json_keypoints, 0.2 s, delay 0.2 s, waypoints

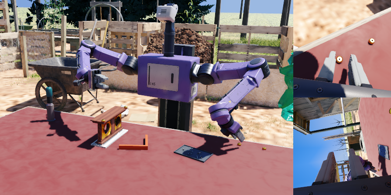R 535 -122 281, 42 91 0, 0 0 -100, 30. L 306 481 47, -59 38 -71, 55 84 0, 30. Base. Camera 1642 650 593, -86 -43 -27, -45 89 2
{"right": {"points": [483.9, -230.4, 280.6, 534.5, -121.7, 305.8, 534.6, -121.5, 256.2]}, "left": {"points": [377.0, 435.2, 132.2, 319.8, 502.0, 46.9, 292.6, 460.4, 47.0]}, "base": [0.0, 0.0, 0.000]}

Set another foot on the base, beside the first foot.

{"right": {"points": [483.6, -230.2, 281.5, 534.5, -121.4, 305.9, 534.5, -121.6, 256.3]}, "left": {"points": [362.7, 440.6, 105.7, 305.6, 507.4, 20.3, 278.4, 465.9, 20.4]}}
